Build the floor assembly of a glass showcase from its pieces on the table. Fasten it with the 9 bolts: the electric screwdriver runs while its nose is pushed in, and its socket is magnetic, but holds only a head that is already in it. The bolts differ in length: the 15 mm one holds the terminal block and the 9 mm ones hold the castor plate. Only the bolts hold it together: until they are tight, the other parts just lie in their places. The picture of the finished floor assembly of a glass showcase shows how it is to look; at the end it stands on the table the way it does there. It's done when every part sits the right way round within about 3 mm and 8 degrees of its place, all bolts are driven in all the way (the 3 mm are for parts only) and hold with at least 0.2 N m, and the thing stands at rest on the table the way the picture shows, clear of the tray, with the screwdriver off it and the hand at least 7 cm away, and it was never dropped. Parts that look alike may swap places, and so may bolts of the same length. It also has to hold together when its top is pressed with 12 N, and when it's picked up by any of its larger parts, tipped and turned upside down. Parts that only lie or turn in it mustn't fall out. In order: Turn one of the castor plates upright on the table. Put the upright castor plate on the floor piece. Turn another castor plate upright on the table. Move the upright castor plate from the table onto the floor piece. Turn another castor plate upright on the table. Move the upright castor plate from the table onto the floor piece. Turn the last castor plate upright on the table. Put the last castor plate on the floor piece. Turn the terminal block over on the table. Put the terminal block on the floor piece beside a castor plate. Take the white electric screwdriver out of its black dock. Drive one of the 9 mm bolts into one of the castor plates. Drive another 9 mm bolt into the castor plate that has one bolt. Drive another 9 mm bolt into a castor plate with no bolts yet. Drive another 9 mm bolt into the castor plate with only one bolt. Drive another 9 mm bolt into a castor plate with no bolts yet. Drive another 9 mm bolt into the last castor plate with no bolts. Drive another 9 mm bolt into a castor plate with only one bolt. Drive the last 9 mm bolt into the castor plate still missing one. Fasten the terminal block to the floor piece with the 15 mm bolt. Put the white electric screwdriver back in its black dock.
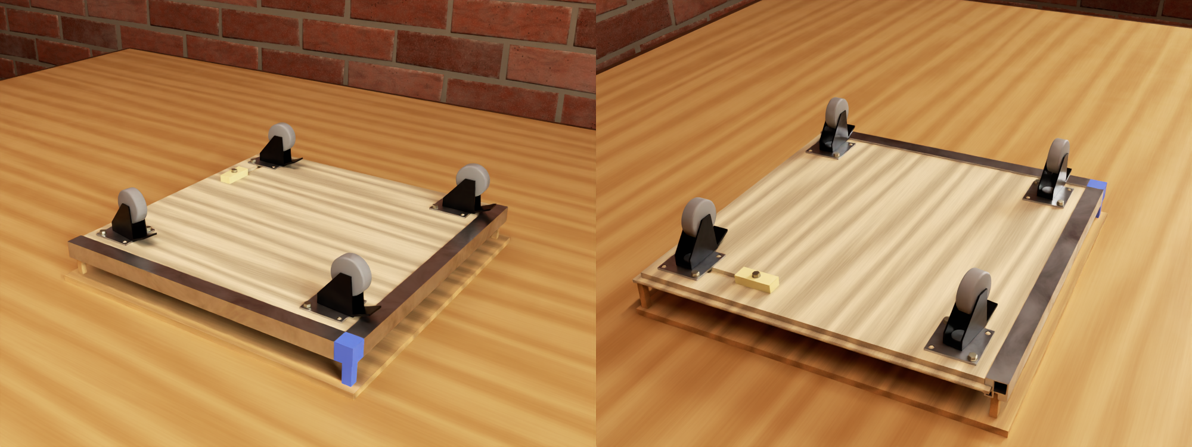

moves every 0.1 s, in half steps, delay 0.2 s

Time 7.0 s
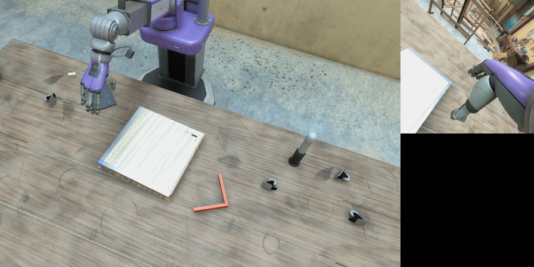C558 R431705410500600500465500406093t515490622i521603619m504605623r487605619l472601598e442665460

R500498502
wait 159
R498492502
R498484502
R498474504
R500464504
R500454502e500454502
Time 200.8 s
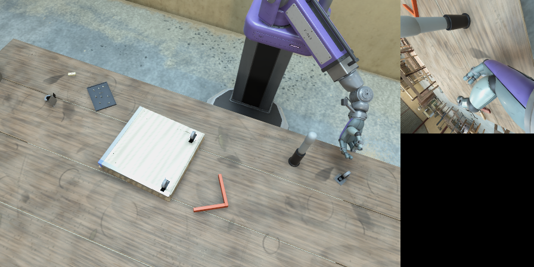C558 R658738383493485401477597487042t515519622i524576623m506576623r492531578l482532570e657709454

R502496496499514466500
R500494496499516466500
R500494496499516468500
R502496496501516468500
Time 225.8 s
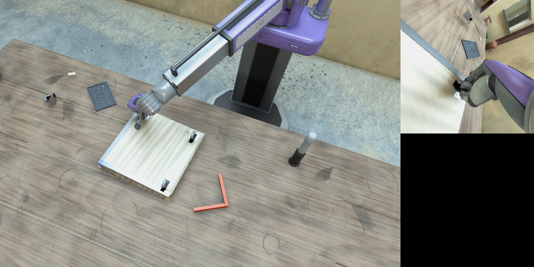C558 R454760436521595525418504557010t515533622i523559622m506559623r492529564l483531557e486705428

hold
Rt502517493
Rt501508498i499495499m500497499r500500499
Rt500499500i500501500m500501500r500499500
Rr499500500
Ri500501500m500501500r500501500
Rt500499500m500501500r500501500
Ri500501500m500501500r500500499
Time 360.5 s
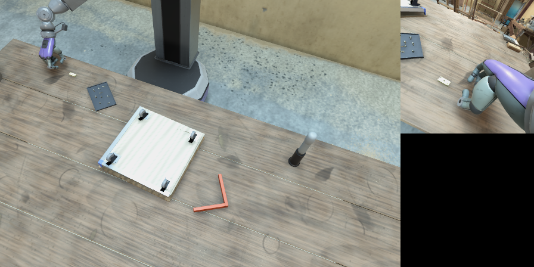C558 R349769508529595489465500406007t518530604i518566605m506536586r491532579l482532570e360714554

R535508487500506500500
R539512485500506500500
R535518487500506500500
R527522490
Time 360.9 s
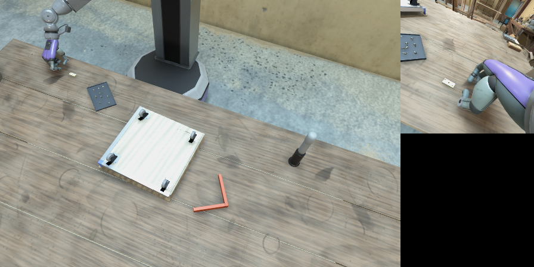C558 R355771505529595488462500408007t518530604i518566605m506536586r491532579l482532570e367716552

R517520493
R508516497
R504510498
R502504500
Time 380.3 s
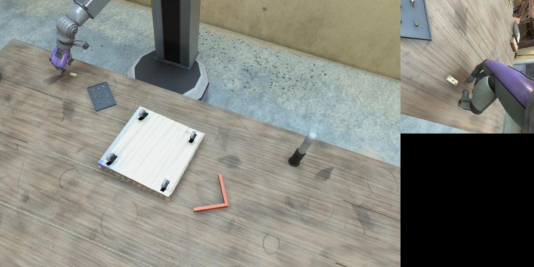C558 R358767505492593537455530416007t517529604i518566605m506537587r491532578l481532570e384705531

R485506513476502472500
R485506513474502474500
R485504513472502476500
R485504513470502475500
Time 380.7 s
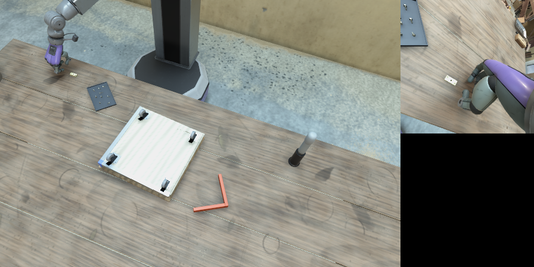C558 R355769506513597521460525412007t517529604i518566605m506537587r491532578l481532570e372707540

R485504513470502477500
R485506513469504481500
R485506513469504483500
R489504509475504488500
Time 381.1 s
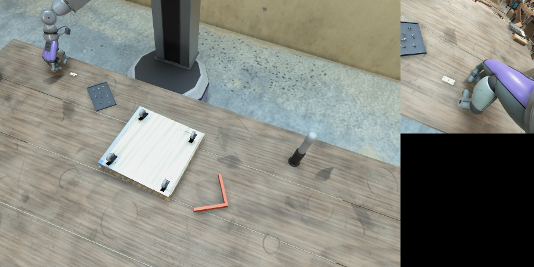C558 R352770507530595499462511408007t517529604i518566605m506537587r491532578l481532570e363713551

R494504505483504493500
R498500504
hold
hold
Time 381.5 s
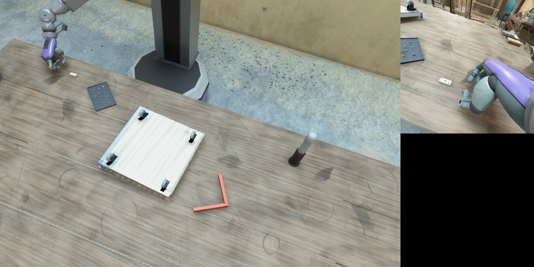C558 R350771508537592483460500409007t517529604i518566605m506537587r491532578l481532570e360717557

R500500500
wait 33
R508500497500498500500
R517502489500494498500
R530506482500492498500
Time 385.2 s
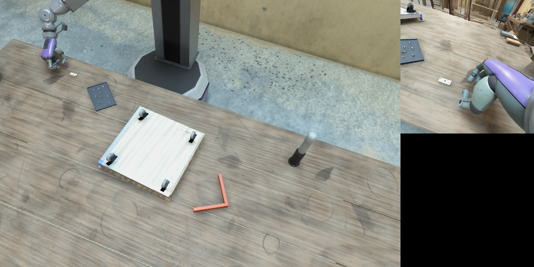C558 R350771508537592484460500409007t517529604i518566605m506537587r491532578l481532570e360718556

R540508479498490500500
R542512479498490500500
R533516485500494498500
R521518492
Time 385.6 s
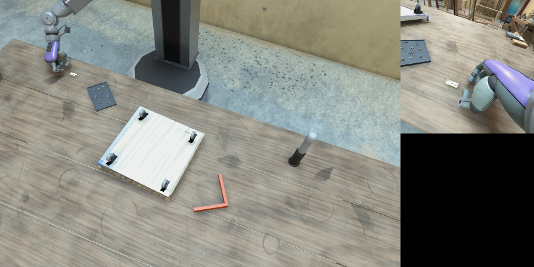C558 R357773505538591485466499406007t517529604i518566605m506537587r491532578l481532570e364720553

R510518497
R504516498
R502510500
hold
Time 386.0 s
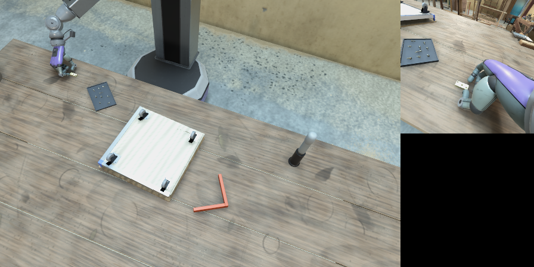C558 R361777503539591486467500406007t517529604i518566605m506537587r491532578l481532570e366723551

hold
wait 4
Rt500504500i500496499
Rt500505500i501495499
Ri501495499
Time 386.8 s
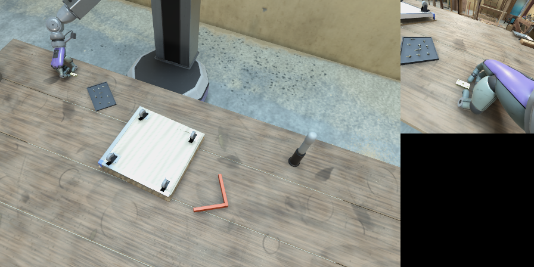C558 R362778503539591486467500406006t517530604i518566605m506537587r491532578l481532570e366723551

Ri501495499
Ri500495499
Rt500502500i500495499
Rt500499499i500499499
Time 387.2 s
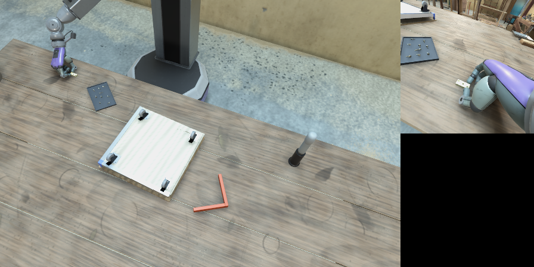C558 R362778503539591486467500406000t517534604i519559604m506537587r491532578l481532570e366723551

Rt501502498i501498498m501499497r500499497l501500498
Rm501498496r500499496l502499496
Rt500504499i500496499m500498496r500499496
Ri500496499m500498496r500499496l502500496
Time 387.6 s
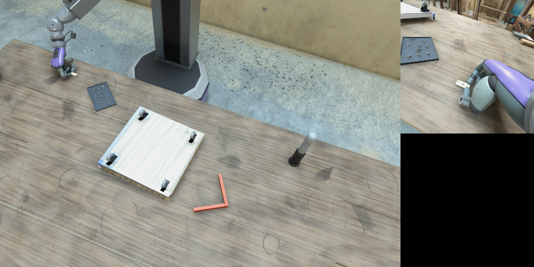C558 R362778503539591486467500406000t518535603i519558603m507536584r491531576l482532568e366723551

Rm500498496r500499496l501500496
R500500500t500503498i501496498m500499496r500499496l501500496
Rm500499496r500499496l501500496
Rm500499496r500499496
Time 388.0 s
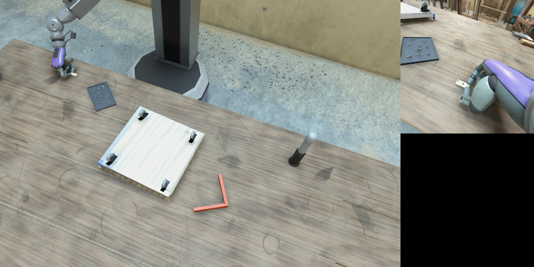C558 R361778503539591486467500406000t518536604i519558604m507533579r492530572l483531563e366723551

R500500500500500502500m500499496r500499496
R502496500503500512500m500499496r500500496l500500499
R502492498508500523500m500500497
R504490498511500531500r500500497
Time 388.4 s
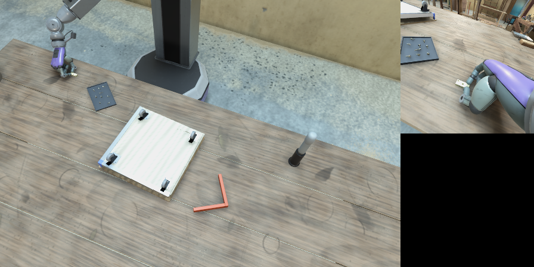C558 R361778503536592487467500406000t518536604i519558603m507532575r492529568l483531559e367723551

R504488498513500533500r500500497
R506488499513500535500
R506490501513500535500
R508490501513500537500
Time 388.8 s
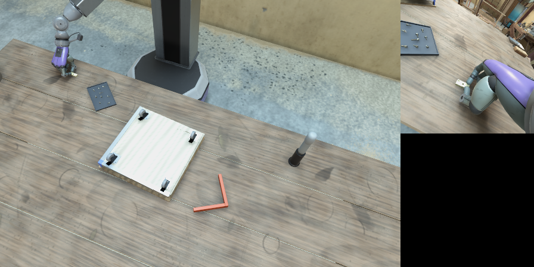C558 R361776502513599496467501406000t518537604i519558604m507533573r492529566l483531558e377717548

R508490499513500535500
R508490497511498535500
R508492497511498537500t500503499i501495498
R510494499513500535500
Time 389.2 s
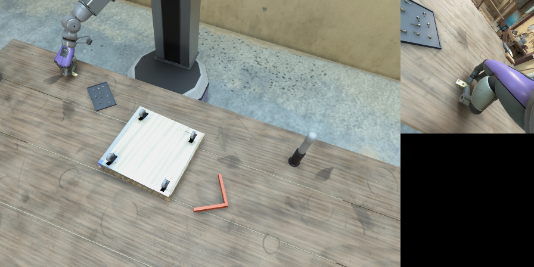C558 R362774502487599506467501406000t518537603i519558604m507533573r492529566l483531558e390714545

R510492499513500535500
R510494499513500535500t499503498
R510496499513500535500
R510496499513500535500
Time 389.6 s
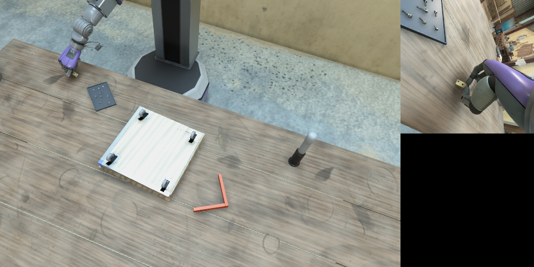C558 R363773502462591515467501406000t518537604i520557604m507533573r492529566l483531558e401715541

R510496499513500535500t500503497
R510498497513500537500
R508498497513498537500
R508500497511498535500
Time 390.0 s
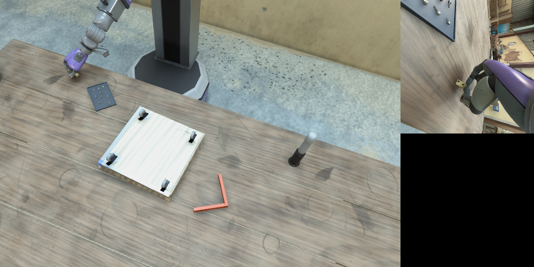C558 R364772502440577523466501406000t517537604i520557604m507533573r492529566l483531558e412719538

R506500499509500533500t500503498
R506498499508500527500
R504500500506500519500
R502500500507500515500
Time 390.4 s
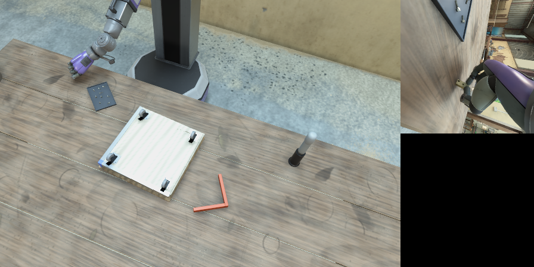C558 R365771501424559527467500406000t518537604i520557604m507533573r492529566l483531558e420726535

R502500502505500512500
R504500500505500512500
R504500498503500512500
R502500498503500510500
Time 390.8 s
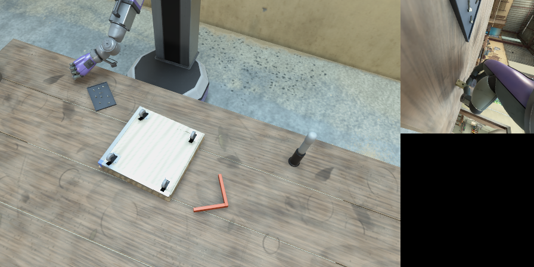C558 R366771501418550529467501406000t518537604i520557604m507533573r492529566l483531558e423729534

R500502500501500508500
R500502502502500504500t501503498
hold
R500500500
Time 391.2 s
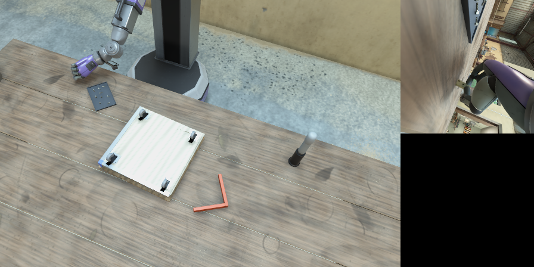C558 R366771501415544530467500406000t517537604i520557604m507533573r492529566l483531558e424731533

hold
hold
Rt500502499i500498499r500500499
Rt500501500i500499500r500500499l501500500
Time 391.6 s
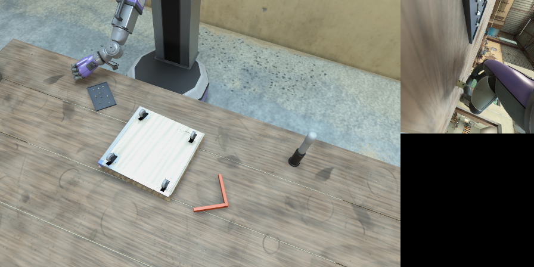C558 R366771501415544530467500406000t518537604i520557604m507533573r492529566l483531558e424731533

Rt500499500i500501500r499500500l500500499
Rr499500500l500500501
Rt500498500i500502500r500500499l500500501
Rt500496500i499505501m500501506r500500503l500499504
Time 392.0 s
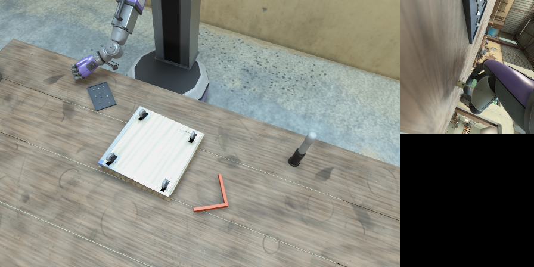C558 R366771501415544530467500406000t518537604i520557604m507533573r492529566l483531558e424732533

Rt500493501i499508501m500502509l500500504
Rt499493500i498507501m500502510r500500506l500501509
Rt500496500m500502508r500500505
Ri499502500m500502505r500500505
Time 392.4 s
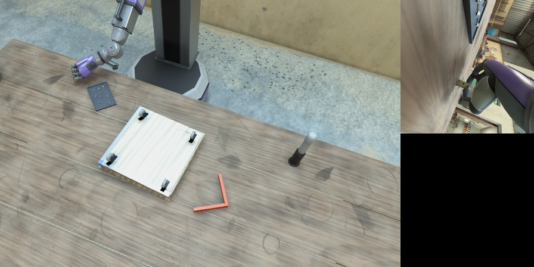C558 R366771501415544530467500406004t518530604i519565605m507534581r492529570l482531563e424732533

Rr500501503
Rl500501502
Rr500501501l500501502
Rr500501502l500501502
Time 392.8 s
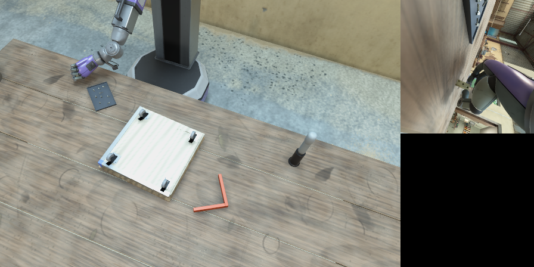C558 R366771501415544530467500406008t518529604i518567605m507536586r492530576l482532568e424732533

hold
Rl500500502
R502496502
R504494500
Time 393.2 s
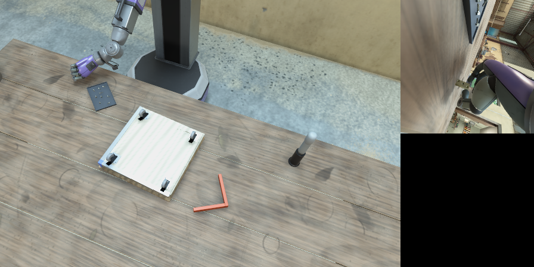C558 R366771501415544530467500406008t518529604i518567605m507536586r492531578l482532570e424732533

R510486497
R521474494
R525460494
R520448496
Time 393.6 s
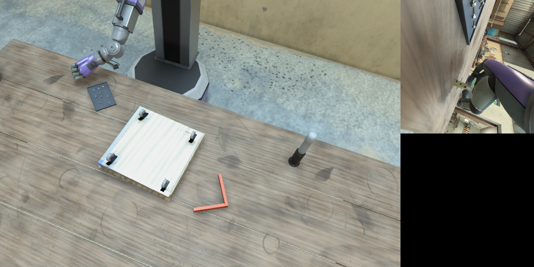C558 R369768500415544530467500406008t518529604i518567605m507536586r492531578l482532571e426729532

R514446499
R508450503
R504466504
hold
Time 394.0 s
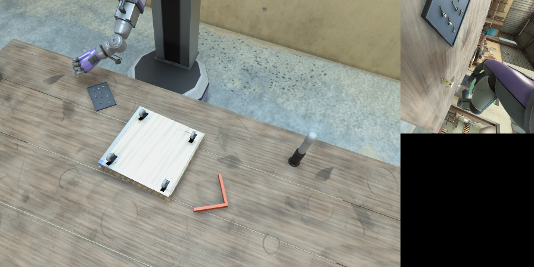C558 R373757500415544530467500406008t518529604i518567605m507536586r492531578l482532571e429720533

hold
hold
hold
hold
hold
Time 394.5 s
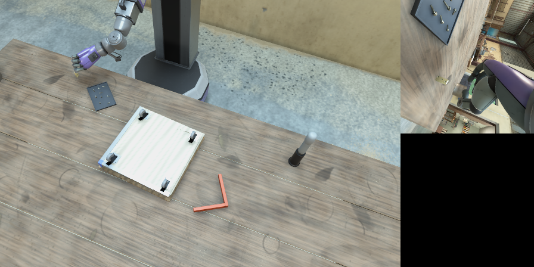C558 R373756500415544530467500406008t518529604i518567605m507536586r492531578l482532571e430718533

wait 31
Rt500498503i499503505
Rt501489511i498514512
Rt500476516i497527514
Rt499469514i499531508
Rt499474507i500520502
Rt497484501i501510498
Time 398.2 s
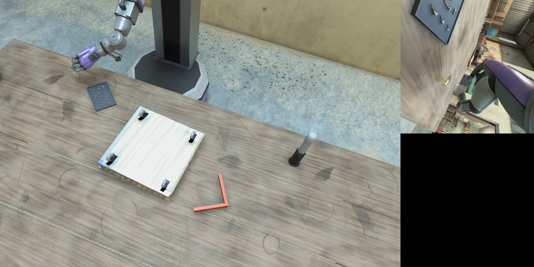C558 R373756500415544530467500406035t519512618i515587620m507536586r492531578l482532571e430718533

Rt498493500
Rt498497500
hold
R498498502t500502500i500499501
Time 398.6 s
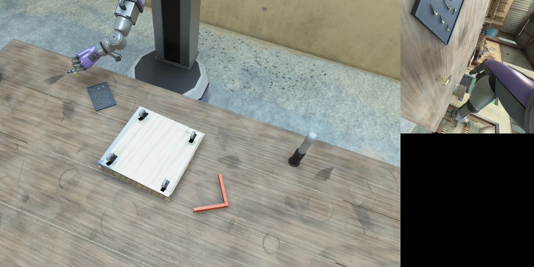C558 R373756500415544530467500406064t515490622i516603619m507536586r492531578l482532571e430718533

R496498502500504496500t500506500i500495502
R494498501501508488500t500509500i500492502
R490500503502512478500t500510500i500491503
R486500505502514472500t500511500i500491502
R482500502501514468500t500511500i500493502
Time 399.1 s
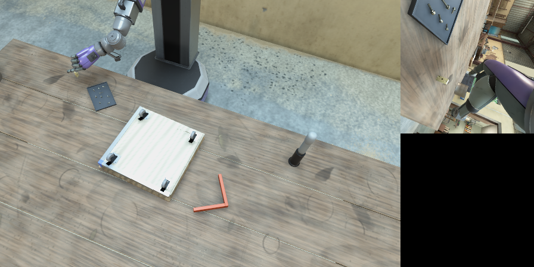C558 R372756500419549533463503407054t515498622i516596621m507536586r492531578l482532571e427715531

R482498502501514464500t499510500i499492501
R482498504499512464500t499508500i499491501
R481498506497510464500t500506500i500489501
R483498507495508463500t500505500i500489500
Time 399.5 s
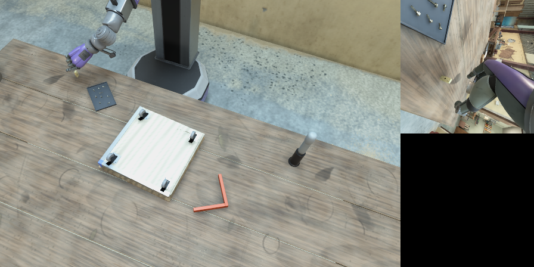C558 R369757501438566541456514411036t515510622i515586623m507536586r492531578l482532571e418707527

R484498505493506463500t500505500i500491500
R484500505491504463500t500505500i500494500
R484502505489504463500t500506500i500495500
R485502507487502463500t500507500i500496500
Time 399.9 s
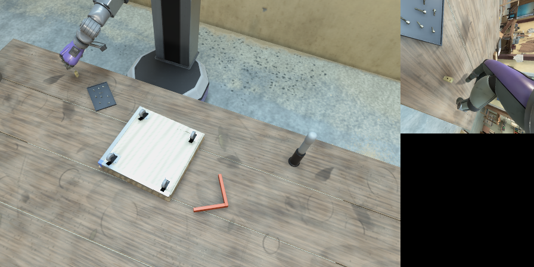C558 R366757502460582541457523413023t515517622i515574623m507536586r492531578l482532571e406700528

R483500507485500465500t500500499i500497500
R483500507483500466500t501505498i501491499m500500499r500500498l501500499
R483502507481500466500t500503500i500499500m499500501r499500500l501500500
R483502509479500468500i500502500
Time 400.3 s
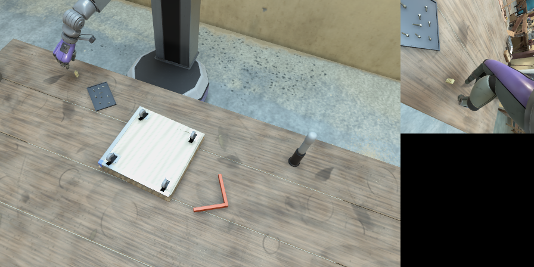C558 R364758502483593533462525411015t515522622i515569623m507536586r492531578l482532571e392697533

R483502511476500470500m500500501
R483502511474498472500t500501500
R483504511474498474500
R485504511472500476500
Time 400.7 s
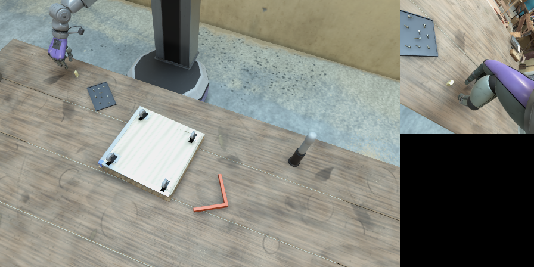C558 R361759503505598517468518407012t515525622i515569623m506536587r491531578l482532570e379699541

R487504511472502478500
R489504507477502484500
R492502505485500491500
R496500504492500495500
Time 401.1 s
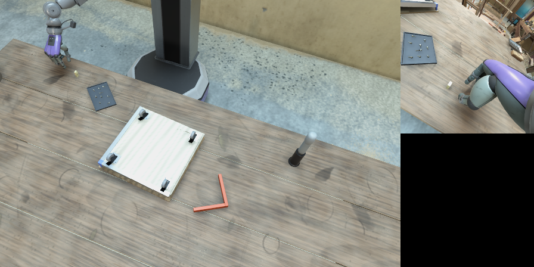C558 R359760504522598497470504405011t515526622i515569623m506536587r491531579l482532570e371704550

hold
hold
R502500500
hold
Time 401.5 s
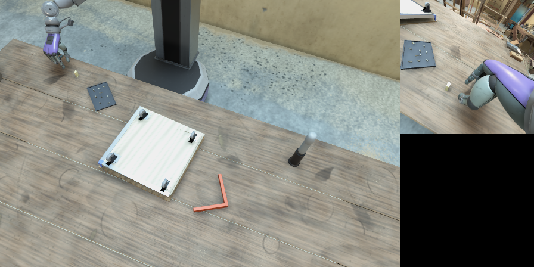C558 R358760505525597492470500405011t515526622i515569623m506536587r491531579l482532570e369705551

hold
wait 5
R504500500
R512504497498498500500
R523510492
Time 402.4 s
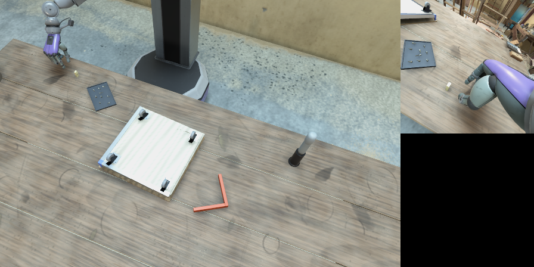C558 R359760504525597493470500405011t515526622i515569623m506536587r491531579l482532570e370705551

R535516487500498500500
R537520485500496500500
R531524489
R519524494
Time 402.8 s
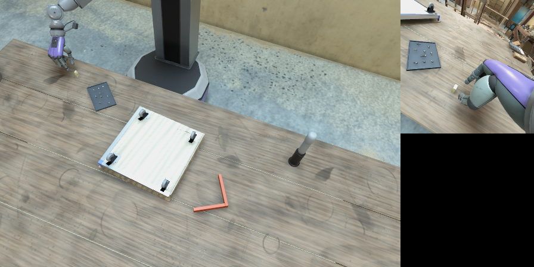C558 R365764502525597493472500404011t515526622i515569623m506536587r491531579l482532570e375708549

R510522495
R506516499
R504508500
hold
